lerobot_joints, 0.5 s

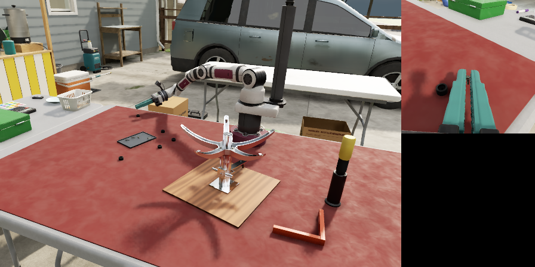R joints 117 89 38 63 78 36, -79 -642 44, 69 -66 -31, -70 -72 -3, 6. Camera 1217 218 557, -86 -32 -40, -36 93 3
{"j1.pos": 117.1, "j2.pos": 89.1, "j3.pos": 38.1, "j4.pos": 62.9, "j5.pos": 78.3, "j6.pos": 35.6, "grip.pos": 7}

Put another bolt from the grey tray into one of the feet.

{"j1.pos": 117.1, "j2.pos": 90.0, "j3.pos": 37.3, "j4.pos": 62.9, "j5.pos": 78.1, "j6.pos": 35.7, "grip.pos": 0}
